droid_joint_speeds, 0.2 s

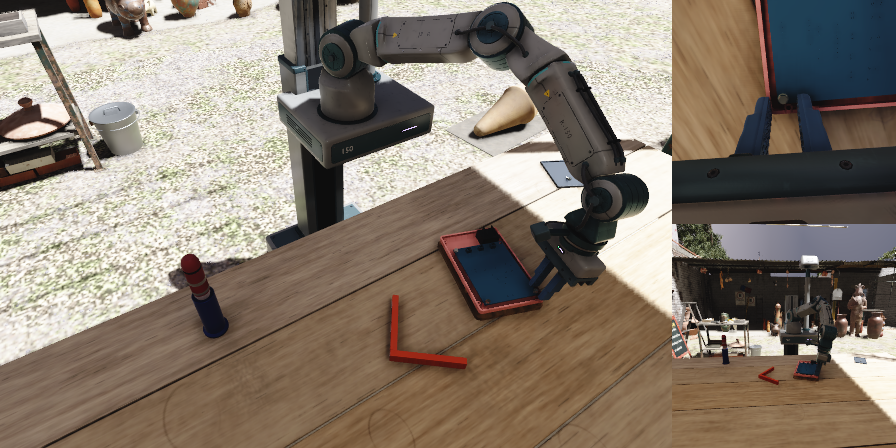R joints -24 69 -37 59 27 65 101, 710 42 46, -7 -19 -98, -95 31 1, 22. Torso joints 505. Base. Camera 940 -530 688, -63 35 -69, 50 87 -2

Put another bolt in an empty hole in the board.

[0.00, 0.00, 0.00, 0.00, 0.00, 0.00, 0.00, 0.79, 0.000, 0.000, 0.000, 0.00]
